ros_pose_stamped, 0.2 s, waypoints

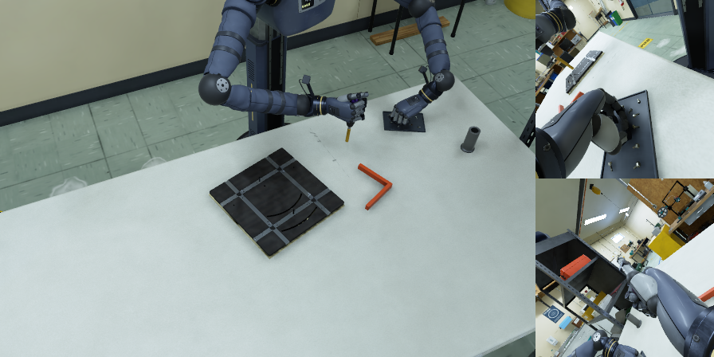R 476 -70 262, 27 96 12, 95 -28 15, 0, tips 66 95 80, 22 37 71, 5 32 63, -11 30 62, -29 43 73. L 466 151 -1, -4 -9 -100, 39 91 -10, 0, tips 18 -40 106, 19 -53 108, 6 -43 71, -10 -40 63, -21 -39 57. Base. Camera 1246 -1119 1369, -49 41 -77, 64 77 0
right_pose: {position: {x: 0.4764, y: -0.0702, z: 0.2623}, orientation: {x: -0.498, y: -0.440, z: -0.627, w: 0.407}}
right_gripper: {position: 0.0000}
right_thumb: {thumb_x: 0.0660, thumb_y: 0.0951, thumb_z: 0.0799}
right_index: {index_x: 0.0218, index_y: 0.0370, index_z: 0.0713}
right_middle: {middle_x: 0.0053, middle_y: 0.0315, middle_z: 0.0629}
right_ring: {ring_x: -0.0108, ring_y: 0.0297, ring_z: 0.0617}
right_little: {little_x: -0.0287, little_y: 0.0429, little_z: 0.0730}
left_pose: {position: {x: 0.4657, y: 0.1513, z: -0.0014}, orientation: {x: -0.201, y: -0.978, z: 0.049, w: 0.008}}
left_gripper: {position: 0.0000}
left_thumb: {thumb_x: 0.0176, thumb_y: -0.0398, thumb_z: 0.1057}
left_index: {index_x: 0.0190, index_y: -0.0527, index_z: 0.1077}
left_middle: {middle_x: 0.0065, middle_y: -0.0434, middle_z: 0.0710}
left_ring: {ring_x: -0.0097, ring_y: -0.0405, ring_z: 0.0628}
left_little: {little_x: -0.0206, little_y: -0.0389, little_z: 0.0566}
base: {forward: 0.0000, left: 0.0000, turn_left: 0.000}

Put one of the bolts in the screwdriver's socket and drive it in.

right_pose: {position: {x: 0.4763, y: -0.0702, z: 0.2626}, orientation: {x: -0.499, y: -0.442, z: -0.626, w: 0.405}}
right_thumb: {thumb_x: 0.0640, thumb_y: 0.0960, thumb_z: 0.0801}
right_index: {index_x: 0.0220, index_y: 0.0372, index_z: 0.0679}
right_middle: {middle_x: 0.0053, middle_y: 0.0327, middle_z: 0.0595}
right_ring: {ring_x: -0.0109, ring_y: 0.0309, ring_z: 0.0593}
right_little: {little_x: -0.0288, little_y: 0.0430, little_z: 0.0719}
left_pose: {position: {x: 0.4665, y: 0.1521, z: 0.0075}, orientation: {x: -0.201, y: -0.978, z: 0.049, w: 0.008}}
left_gripper: {position: 0.0002}
left_thumb: {thumb_x: 0.0178, thumb_y: -0.0422, thumb_z: 0.1045}
left_index: {index_x: 0.0193, index_y: -0.0500, index_z: 0.1063}
left_middle: {middle_x: 0.0065, middle_y: -0.0434, middle_z: 0.0687}
left_ring: {ring_x: -0.0098, ring_y: -0.0405, ring_z: 0.0604}
left_little: {little_x: -0.0208, little_y: -0.0389, little_z: 0.0550}
